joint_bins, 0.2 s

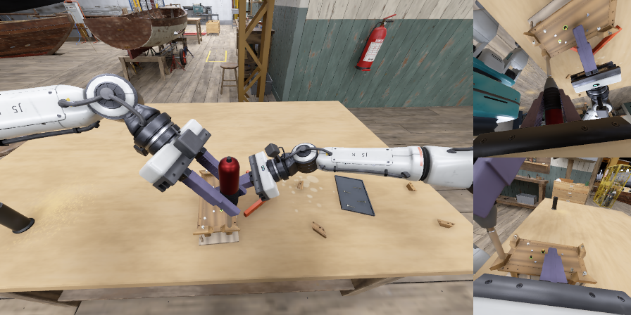R joints 83 39 -107 97 -28 31 -84, 445 42 847, -4 89 -46, 100 5 1, 0. L joints 100 44 -95 114 -48 56 130, 339 -7 968, -25 -68 -69, 94 -34 -1, 36. Torso joints 283. Base. Camera 151 -3 1258, 73 -2 -68, -3 -100 0

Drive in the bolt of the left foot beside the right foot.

128 128 128 128 128 128 128 0 128 128 128 128 128 128 128 3 128 128 128 128
